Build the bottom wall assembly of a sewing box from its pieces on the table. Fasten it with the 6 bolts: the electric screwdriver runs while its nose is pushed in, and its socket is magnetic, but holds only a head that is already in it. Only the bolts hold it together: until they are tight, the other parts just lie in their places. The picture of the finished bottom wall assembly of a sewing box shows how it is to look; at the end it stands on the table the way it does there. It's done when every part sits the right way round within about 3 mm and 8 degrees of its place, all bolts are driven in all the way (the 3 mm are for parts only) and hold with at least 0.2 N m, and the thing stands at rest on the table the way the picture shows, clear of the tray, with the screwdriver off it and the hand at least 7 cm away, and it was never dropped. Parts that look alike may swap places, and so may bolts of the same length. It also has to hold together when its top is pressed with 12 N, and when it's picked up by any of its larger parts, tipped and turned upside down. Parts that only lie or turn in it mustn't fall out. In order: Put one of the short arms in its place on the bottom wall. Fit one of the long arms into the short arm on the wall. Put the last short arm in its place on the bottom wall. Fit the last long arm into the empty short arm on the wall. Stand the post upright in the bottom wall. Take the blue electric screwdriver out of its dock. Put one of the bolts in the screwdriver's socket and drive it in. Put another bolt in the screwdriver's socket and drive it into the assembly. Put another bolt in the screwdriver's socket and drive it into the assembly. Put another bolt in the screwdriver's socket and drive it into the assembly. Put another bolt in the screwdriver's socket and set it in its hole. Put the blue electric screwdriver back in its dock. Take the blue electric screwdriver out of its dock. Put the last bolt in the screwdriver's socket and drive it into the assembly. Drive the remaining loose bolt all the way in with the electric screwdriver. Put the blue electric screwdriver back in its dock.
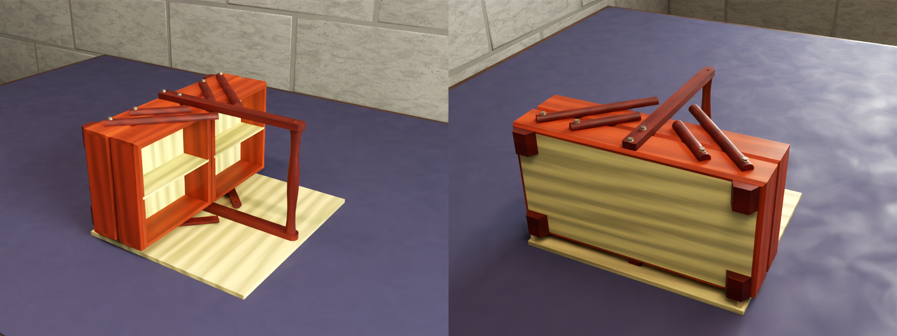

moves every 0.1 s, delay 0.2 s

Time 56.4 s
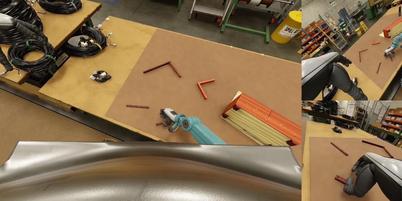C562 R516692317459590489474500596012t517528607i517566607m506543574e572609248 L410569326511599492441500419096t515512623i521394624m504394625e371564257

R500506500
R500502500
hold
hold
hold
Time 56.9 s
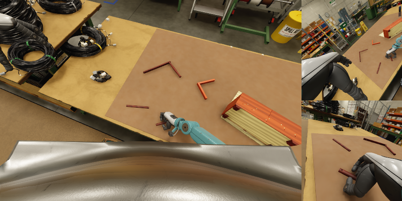C562 R516697315459590489473500596012t517528607i517566607m506543574e572609250 L410569326511599492441500419096t515512623i521394624m504394625e371564257

hold
R500500500
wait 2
R500502500
R500504500
R500505500
hold
R500503499i500501501
hold
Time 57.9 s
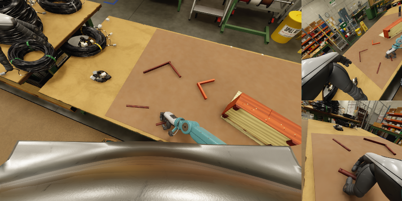C562 R516697316459590489473500596012t518528606i517566607m506543574e571608252 L410569326511599492441500419096t515512623i521394624m504394625e371564257

R500502499t498499501
hold
Ri499502501
Rt497499501i499502501
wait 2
Ri499502501
hold
Rt497500502e504499504
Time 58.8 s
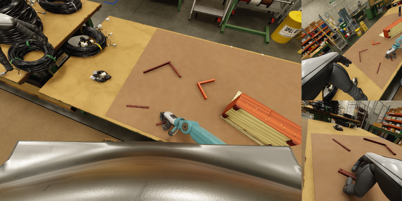C562 R516697316459590489473500596013t518527606i517566607m506543574e571608251 L410569326511599492441500419096t515512623i521394624m504394625e371564257

hold
Ri499502501
hold
Rt499504500i500496500
Rt500505500i501495500
Ri501495500
Ri501495500
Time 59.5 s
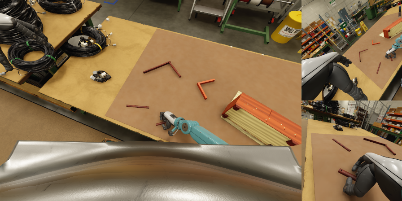C562 R516697316459590488473500596013t518527607i517567608m506543574e572608252 L410569326511599492441500419096t515512623i521394624m504394625e371564257

Ri500495500
Rt499502500i500495500
Rt499503500i500495500
Rt499503500i500495500
Rt499504500i500495500
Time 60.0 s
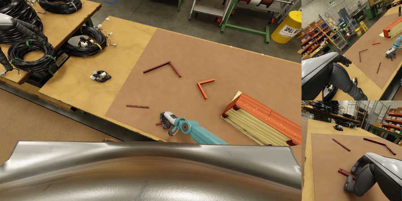C562 R516697316459590489473500596005t518532606i518559608m506543574e572608252 L410569326511599492441500419096t515512623i521394624m504394625e371564257

Rt499500499i500499499
Rt500503498i501498498m500500498
Rt500505497i501496497m500500497
Rt500504498m500500497
Rt499504498m500500497
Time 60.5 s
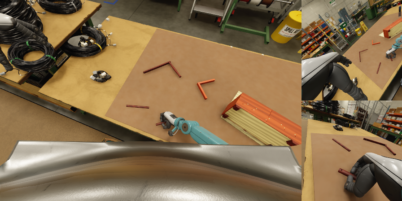C562 R516697316459590489473500596002t519533606i519557607m506543572e572608252 L410569326511599492441500419096t515512623i521394624m504394625e371564257

Rm500500497
Rm500500497
Rm500500497
Rm500500497
Rm500500497
R500495498m500500497
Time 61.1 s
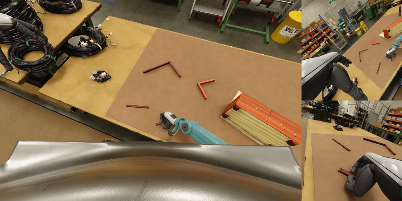C562 R516697316459590489473500596002t519534606i519558607m506543567e573608252 L410569326511599492441500419096t515512623i521394624m504394625e371564257

R501487498m500501498
R505476499i501494498
R512468499500501500500m500501499
R519461500500502500500t500504498
R524456501500503499500
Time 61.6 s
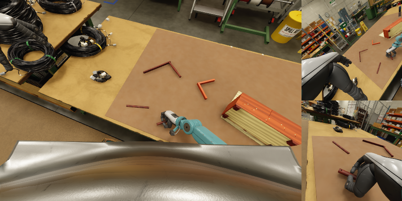C562 R518688315459590489473500596002t518534606i519557608m506544563e576609244 L410569326512599492441500419096t515512623i521394624m504394625e371564257

R526453501500503499500
R525452501500503500500
R525452501500502500500
R525452501500502500500
R528456501500502500500
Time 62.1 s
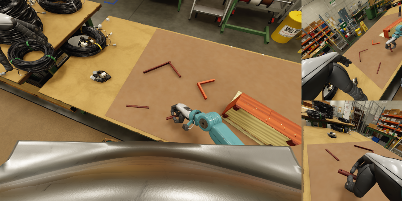C562 R531664316460591491479500598002t518534606i519557608m506545563e587605233 L410569326512599492441500419096t515512623i521394624m504394625e371564257

R532463502500503500500
R539472502
R545481502499502500500
R550488503
R553493503500502499500e530475497
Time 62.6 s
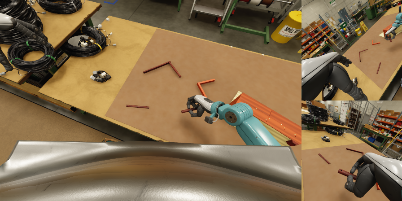C562 R547647316460591493482500598002t518534606i519557608m506545563e599599230 L410569326512599492441500419096t515512623i521394624m504394625e371564257

R555494503t501504498
R555493502500502500500
R555493502500502500500e523474498
R554494502i501495497
R553494503500502499500
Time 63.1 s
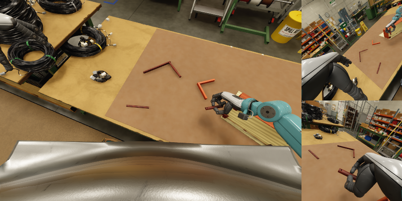C562 R575642318460592494486500599002t519533607i519557608m506545563e616584229 L410569326512599492441500419096t515512623i521394624m504394625e371564257

R554494503
R554496503500502500500
R554498503500502500500
R554501503500502499500
R554504502500502499500
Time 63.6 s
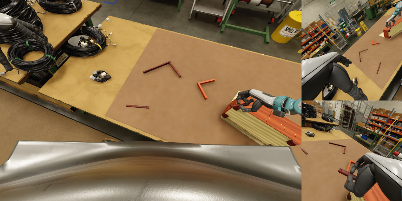C562 R604640320460592496489500599002t519533607i519557608m506545563e623575229 L410569326512599492441500419096t515512623i521394624m504394625e371564257

R552508502
R550511502500502499500
R538515502
R523519501
R510520501
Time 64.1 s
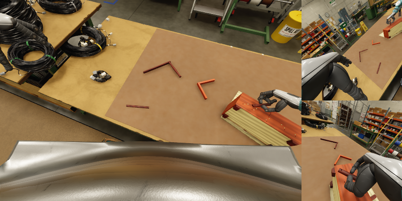C562 R631643321461592497492499600002t519533607i519557608m506545563e622577238 L410569325511599492441500419096t515512623i521394624m504394625e371564257

R503520500
R501514500
hold
R501501500
hold
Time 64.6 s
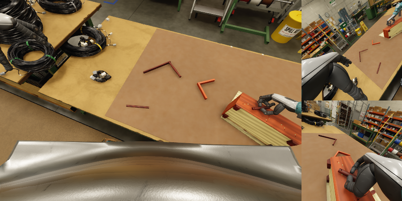C562 R635652321461592497492500600002t519533607i519557608m506545563e618581247 L410569325511599492441500419096t515512623i521394624m504394625e371564257

R500500500
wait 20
R500501500500501500500
R499503499500503500500
R498505498
R499506499500501500500
R500505500
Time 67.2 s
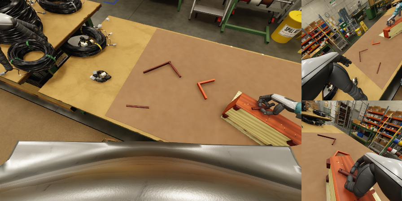C562 R635652321461592498494500600002t519533607i519557608m506545563e618582246 L410569325511599492441500419096t515512623i521394624m504394625e371564257

hold
hold
hold
hold
hold
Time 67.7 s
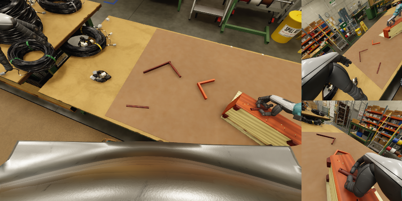C562 R635654321461592498495500600002t519533607i519557608m506545563e618582246 L410569325511599492441500419096t515512623i521394624m504394625e371564257

hold
hold
hold
hold
hold
R500501500
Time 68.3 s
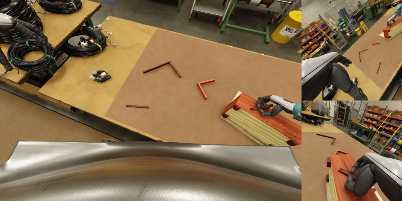C562 R635654321461592498495500600002t519533607i519557608m506545563e618582246 L410569325511599492441500419096t515512623i521394624m504394625e371564257

hold
R500502500
hold
hold
hold
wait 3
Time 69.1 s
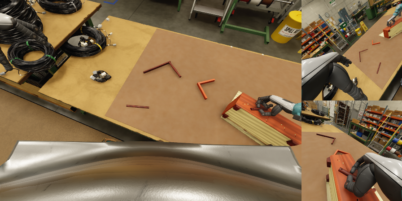C562 R635654321461592498495500600002t519533607i519557608m506545563e617582247 L410569326511599492441500419096t515512623i521394624m504394625e371564257

Re496504501
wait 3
Rt499503499i500496498
Rt500501500i500499500
Rt500499500i500501500
Rt500498500i500502500
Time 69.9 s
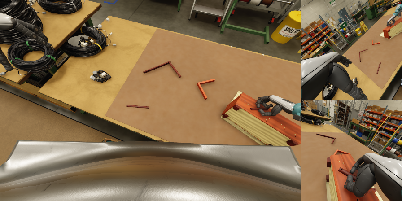C562 R635654321461592498495500600002t519533607i519557608m506545563e617584247 L410569326512599492441500419096t515512623i521394624m504394625e371564257

Rt500497501i500503500
Rt500496501i500503500
Rt500497500i500504500m500500501
hold
Rt499496500i499504500m500499502
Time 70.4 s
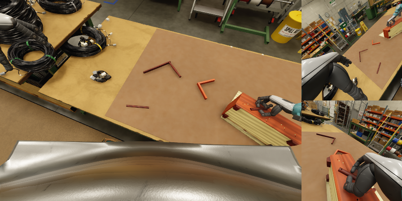C562 R635655321461592498495500600007t519531607i519560608m506545563e616584247 L410569326511599492441500419096t515512623i521394624m504394625e371564257

R500499500m500499505
R500496500t498496500i499503500m500499507
R500492500t498498500m500500506
R501489501t499500500i499502500m500500505
R501485504t500502500i500501500m500500504
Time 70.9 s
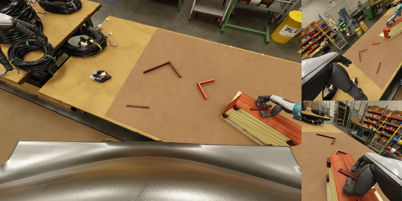C562 R635654321461592498495500600013t518526606i518565608m506543569e617583247 L410569326511599492441500419096t515512623i521394624m504394625e371564257

R502481508
R504482515
R507485521500499500500
R507489522
R506493520499499500500
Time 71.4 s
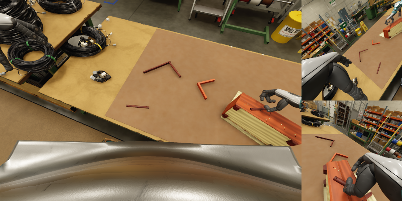C562 R636645326461592498495500600013t517527606i518566608m506543574e619581247 L410569326511599492441500419096t515512623i521394624m504394625e371564257

R503497514
R502499508
R501500503
hold
hold
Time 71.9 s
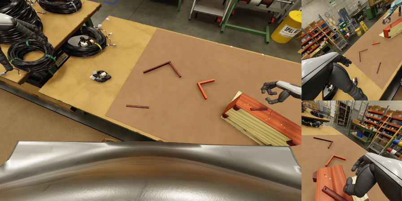C562 R638643333461592497494501600013t517527606i518566608m506543574e618578259 L410569326511599492441500419096t515512623i521394624m504394625e371564257

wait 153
B502503502
B507510508
B512519514
B518528520
B523536526
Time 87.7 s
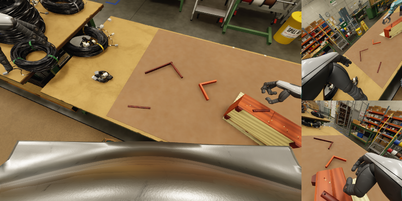C562 R638643334461592497494501600013t517527606i518566608m506543574e618578258 L410569326511599492441500419096t515512623i521394624m504394625e371564258

B526543531
B529548534
B532552537
B533555539
B534556541
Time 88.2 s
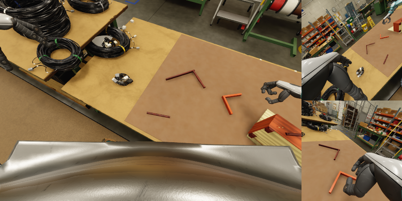C562 R638643333461592497494501600013t517527606i518566608m506543574e618578259 L410569326511599492441500419096t515512623i521394624m504394625e371564257

B534556541
B533555540
B531552537
B529548534
B527543531
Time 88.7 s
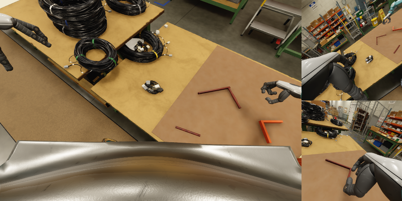C562 R638643333461592497494501600013t517527606i518566608m506543574e621578255 L410569325512599492441500419096t515512623i521394624m504394625e375564257

B523536527
B518528521
B513521515
B507512509
hold
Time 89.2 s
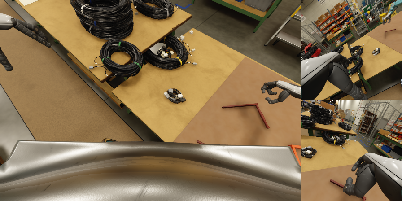C562 R639643333462592497494501600013t517527606i518566608m506543574e620578257 L410569325512599491441500419096t515512623i521394624m504394625e373564257

hold
hold
hold
hold
hold
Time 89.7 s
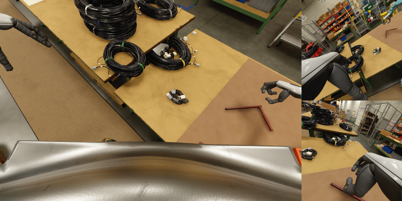C562 R638643333461592497494501600013t517527606i518566608m506543574e617578259 L410569326511599492441500419096t515512623i521394624m504394625e371564257

hold
hold
hold
hold
hold
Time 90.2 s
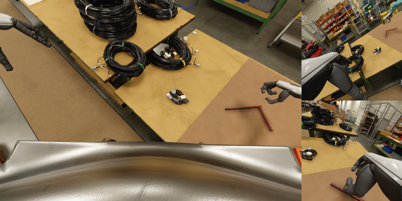C562 R638643333461592497494501600013t517527606i518566608m506543574e618578259 L410569326511599492441500419096t515512623i521394624m504394625e371564257

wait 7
R499500499500499500500
R497499498500495500500
R495498496500491500500
R492497494500487500500
R490496492500483500500
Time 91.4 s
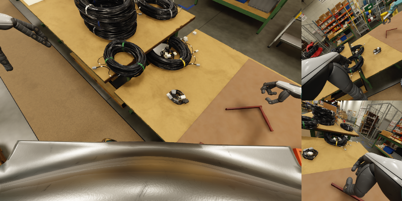C562 R638643333462592495489501599013t517527606i518566608m506543574e618577260 L410569326511599492441500419096t515512623i521394624m504394625e371564257

R489496491500481501500
R489496492499481501500
R488496492499481500500
R488496491500481500500
R488496490500481500500
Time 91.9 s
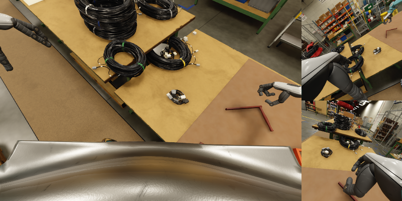C562 R633641328464592485462501593012t517527606i518566608m506543574e617575266 L410569326511599492441500419096t515512623i521394624m504394625e371564257

R488496491499481500500
R488497491499481501500
R486500489499481501500
R484502487500481500500
R483505484500481500500
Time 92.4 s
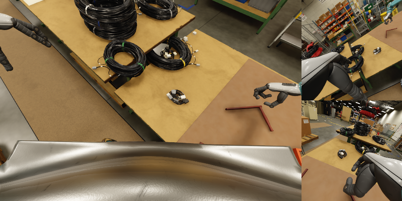C562 R627639323471592473433501574012t517527606i518566608m506543574e616573271 L410569326511599492441500419096t515512623i521394624m504394625e371564257

R482509482499481500500
R480511481499481501500
R479512482499481501500
R480512482500481500500
R480512481500481500500
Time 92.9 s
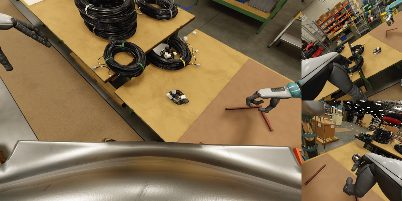C562 R619642315482592464412501547012t517527606i518566608m506543574e615577267 L410569326511599492441500419096t515512623i521394624m504394625e371564257

R481511481499481500500
R480511481499481501500
R480511481499481501500
R480511480500482500500
R480511480500482500500
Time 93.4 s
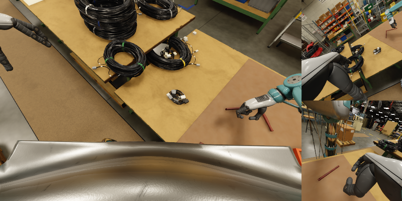C562 R608649303497591460400501510012t517527606i518566608m506543574e613583261 L410569326511599492441500419096t515512623i521394624m504394625e371564257

R479512480499481501500
R479512481499481501500e497505495
R480511481500481500500
R481511481500481500500
R481511481499481500500
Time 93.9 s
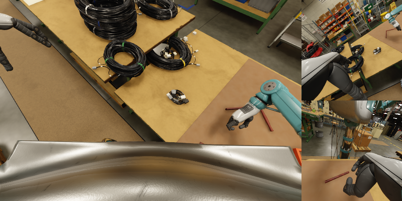C562 R597655293511591460403501476012t517527606i518566608m506543574e612586257 L410569326511599492441500419096t515512623i521394624m504394625e371564257

R481512481499482500500
R481515481499482500500
R480518481500481501500
R481521481500481501500
R482525482500481500500
